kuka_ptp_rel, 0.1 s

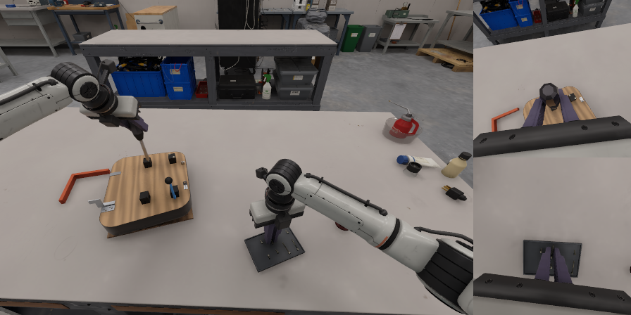R joints 50 19 -65 86 52 -95 38, 466 -88 15, 0 0 -100, 31 -95 0, 9. L joints 81 45 -76 72 64 -62 29, 713 335 231, 61 0 -79, 0 -100 0, 31. Torso joints 378. Base. Camera 153 2 596, 76 2 -65, 3 -100 0

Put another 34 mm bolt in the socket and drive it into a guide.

R: GRIP(0.1)
L: GRIP(21.1)
